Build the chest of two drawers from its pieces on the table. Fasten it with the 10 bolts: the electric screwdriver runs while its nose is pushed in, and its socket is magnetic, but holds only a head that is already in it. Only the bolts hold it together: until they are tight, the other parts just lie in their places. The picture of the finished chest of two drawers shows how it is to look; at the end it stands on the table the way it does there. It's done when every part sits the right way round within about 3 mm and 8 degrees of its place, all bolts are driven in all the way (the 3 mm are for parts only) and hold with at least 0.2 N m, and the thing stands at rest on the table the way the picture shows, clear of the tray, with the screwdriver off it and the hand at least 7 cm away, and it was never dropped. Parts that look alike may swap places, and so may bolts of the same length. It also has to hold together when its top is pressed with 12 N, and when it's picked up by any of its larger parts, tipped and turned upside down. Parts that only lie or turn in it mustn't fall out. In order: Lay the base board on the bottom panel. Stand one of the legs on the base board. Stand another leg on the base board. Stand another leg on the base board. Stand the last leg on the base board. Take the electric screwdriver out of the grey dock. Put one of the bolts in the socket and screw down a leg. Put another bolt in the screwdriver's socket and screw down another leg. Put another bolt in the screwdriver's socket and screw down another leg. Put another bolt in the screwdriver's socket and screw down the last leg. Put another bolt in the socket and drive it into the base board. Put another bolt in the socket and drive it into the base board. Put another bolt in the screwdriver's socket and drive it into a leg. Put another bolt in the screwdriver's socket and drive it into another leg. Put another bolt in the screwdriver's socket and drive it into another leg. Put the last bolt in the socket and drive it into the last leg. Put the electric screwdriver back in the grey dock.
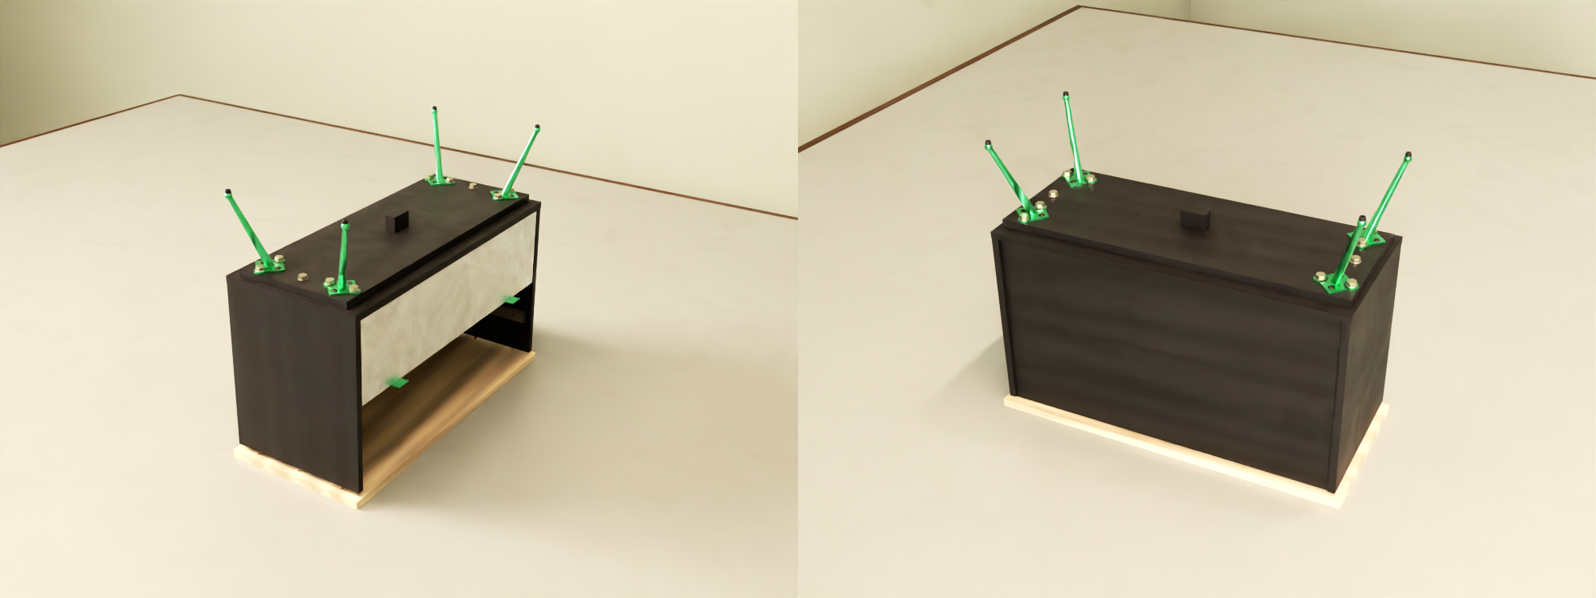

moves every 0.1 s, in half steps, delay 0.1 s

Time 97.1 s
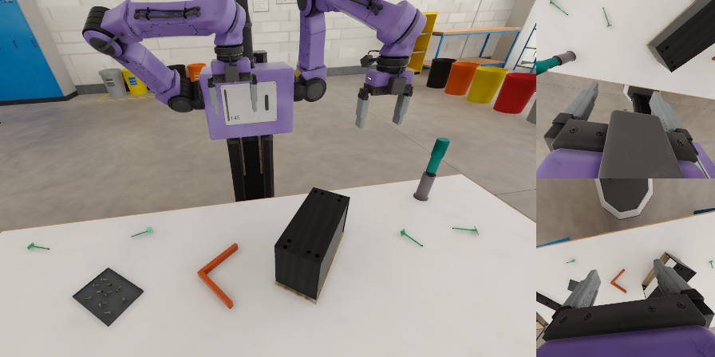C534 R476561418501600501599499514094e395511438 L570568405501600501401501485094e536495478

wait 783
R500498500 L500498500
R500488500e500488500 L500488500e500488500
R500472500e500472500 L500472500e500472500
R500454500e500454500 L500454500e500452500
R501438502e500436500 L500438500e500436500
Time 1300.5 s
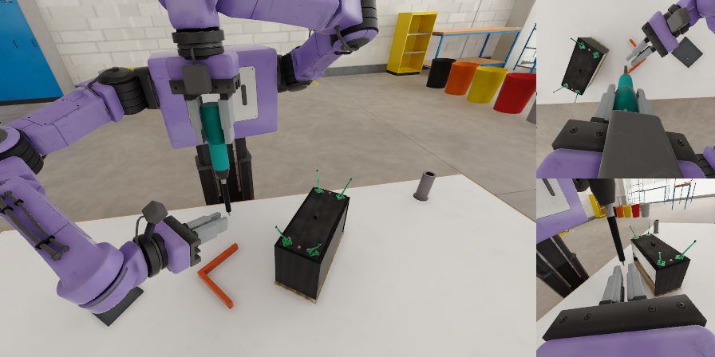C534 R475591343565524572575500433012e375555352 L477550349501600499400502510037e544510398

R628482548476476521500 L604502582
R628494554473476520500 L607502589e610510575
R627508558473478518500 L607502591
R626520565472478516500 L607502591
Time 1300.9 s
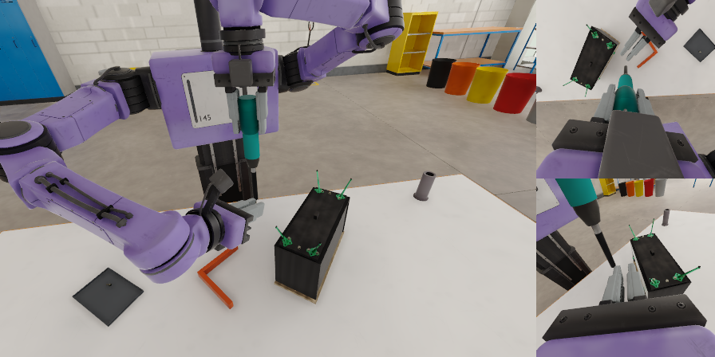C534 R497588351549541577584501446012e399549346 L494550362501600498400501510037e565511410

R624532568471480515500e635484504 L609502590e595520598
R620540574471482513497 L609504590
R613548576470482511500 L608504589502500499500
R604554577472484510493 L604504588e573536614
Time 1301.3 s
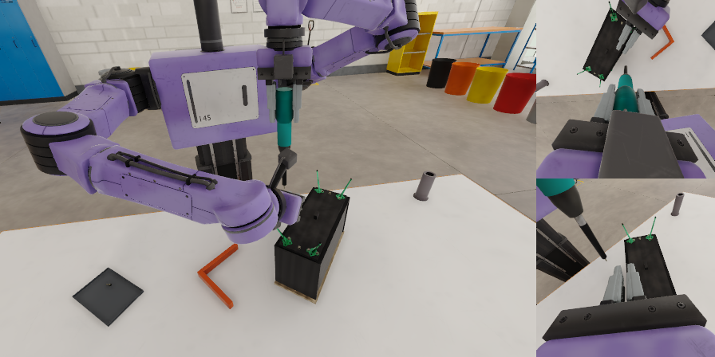C534 R514592360538554575589501454007e415547346 L509551374501600499400501510037e576513422

R592558573475486507500 L601508585
R577558561479490506500e589512536 L587520575
R553554547484494504500 L565542555
R532548531 L539558533
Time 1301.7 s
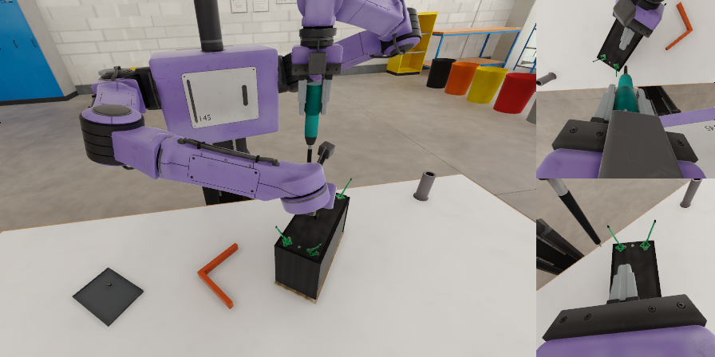C534 R529601371528566570593500462000e433547351 L525553387501600499400501510037e587519439

R516540515 L518564515
R508534510 L506556504
R504522505 L501536502
hold
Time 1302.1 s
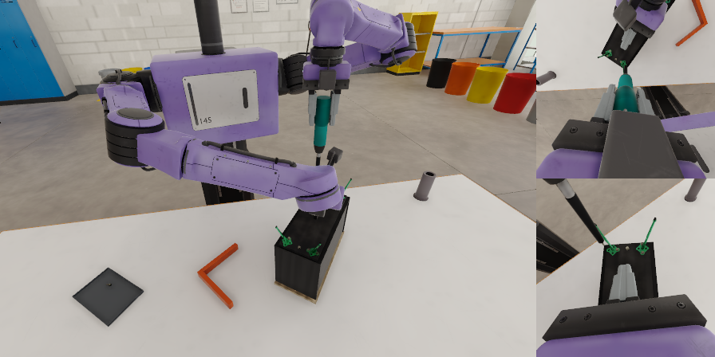C534 R533608375527569567593500463000e439549354 L530562391501600499400501510037e590527446

hold
hold
hold
hold
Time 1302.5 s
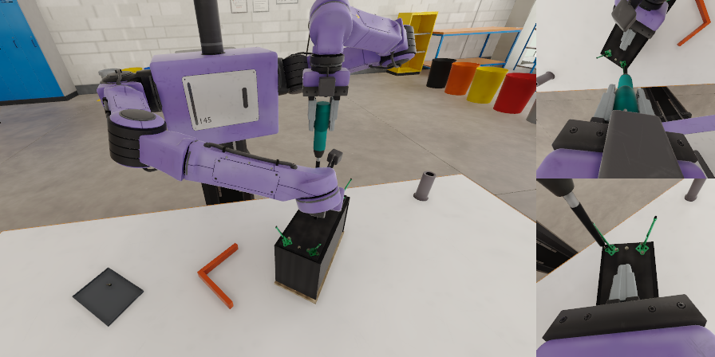C534 R534608376527569567593499463000e439550354 L530564392501600499400501510037e590528446

hold
hold
L500498500
hold
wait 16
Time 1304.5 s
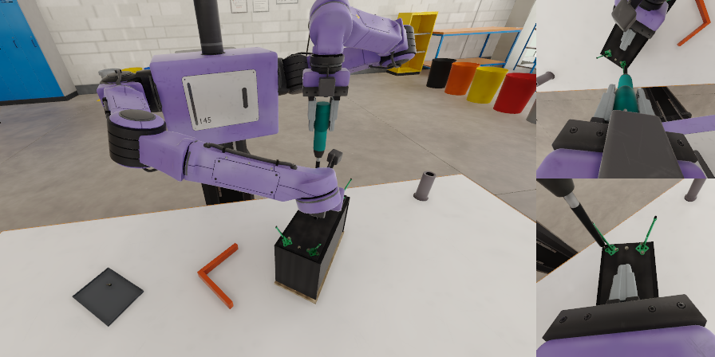C534 R534608376527569567593499463000e439550354 L530564392501600499400501510037e590528446

hold
hold
hold
hold
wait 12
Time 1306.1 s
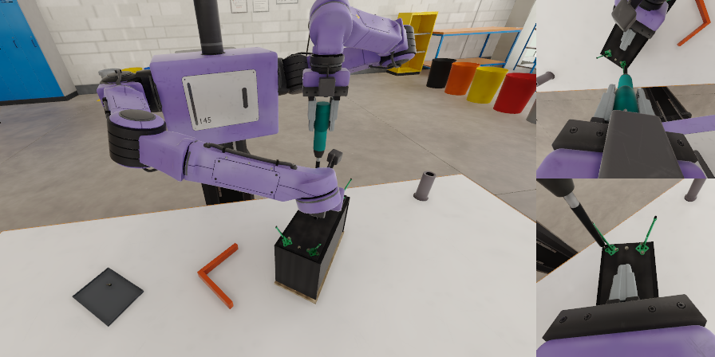C534 R534608376527569567593499463000e439550354 L530564392501600499400501510037e590528446

hold
hold
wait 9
L500500500
L501508502
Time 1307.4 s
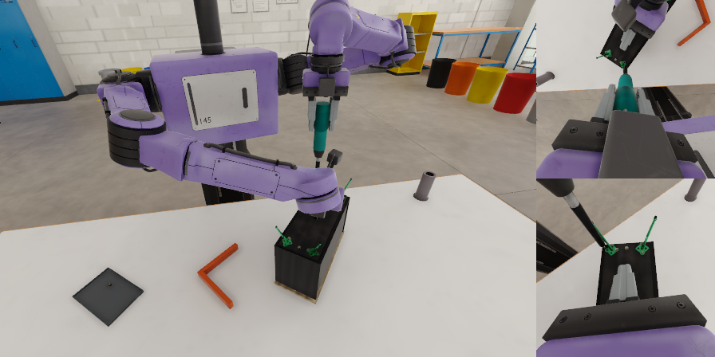C534 R534608376527569567593499463000e439550354 L530564392501600499400501510037e590528446

L501514504
L503516503
L503514503
L502508499
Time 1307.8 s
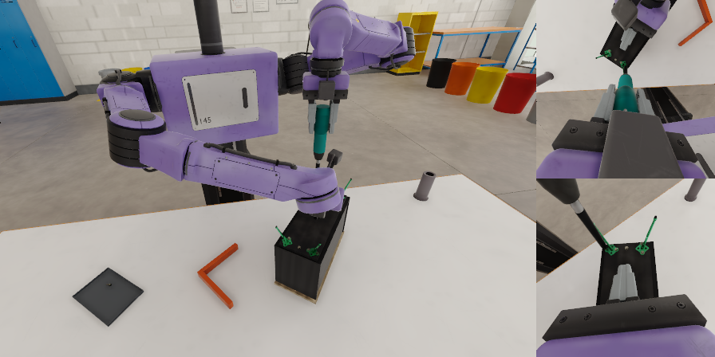C534 R534608376527569567593499463000e439550354 L530567392501600499400501510037e591529447

L502504499
L503500501
L503500503
L499500503
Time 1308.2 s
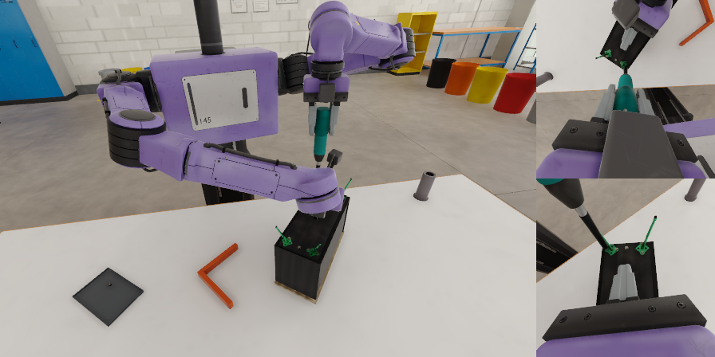C534 R534608376527569567593499463000e439550354 L531568392501600499400501510037e591529447

R498504501
L497500497
L501498496
L501498497
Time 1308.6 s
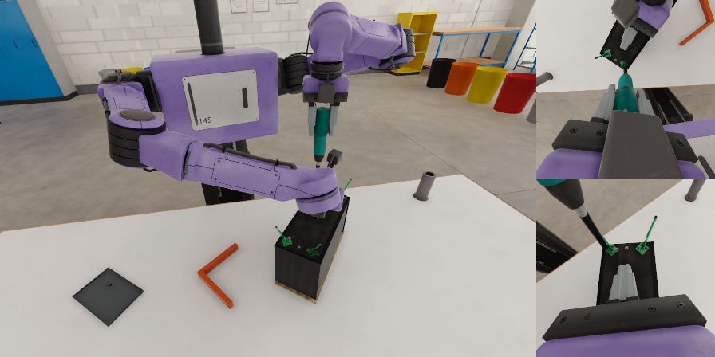C534 R534608376527569567593499463000e439550354 L530568392501600499400501510037e591529448

L501498502
hold
hold
L500498500
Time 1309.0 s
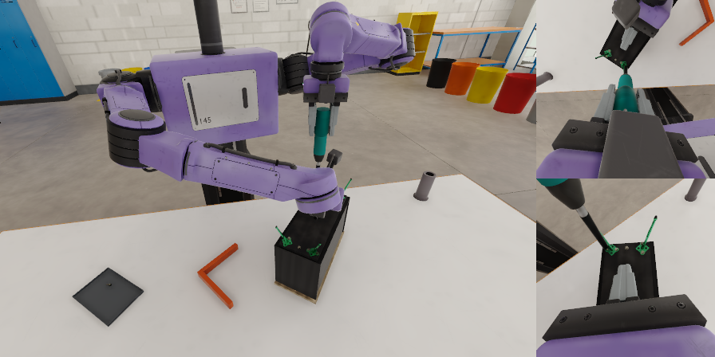C534 R534608376527569567593499463000e439550354 L531568392501600499400501510037e591529448

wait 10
L500502500
L500506500
L500512500
L500514500
